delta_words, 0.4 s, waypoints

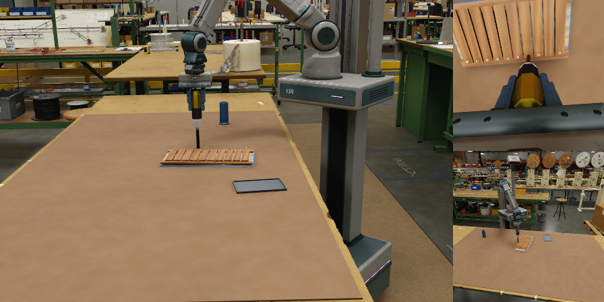R -112 371 1805, 0 100 0, -100 0 8, 33. Base. Camera 547, -1 28 96, 100 2 0

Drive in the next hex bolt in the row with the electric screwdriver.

R down 6 away 1 tipaway 0 close 10 B500500500
